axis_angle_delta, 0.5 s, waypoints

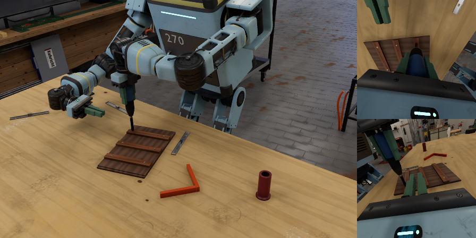R 459 -146 124, -27 96 -13, 96 27 0, 7. L 365 -80 167, -1 0 -100, -100 -1 1, 35. Base. Camera 1262 930 836, -66 -56 -50, -63 78 -3

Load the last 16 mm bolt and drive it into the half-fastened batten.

right position: 0.0 0.2 0.2; rotation: -0.77 0.15 -0.62 0.8; gripper: 0.3
left position: 0.0 0.0 -0.3; rotation: -0.85 -0.50 -0.17 0.3; gripper: 0.0
base: 0.0 0.0 0.0
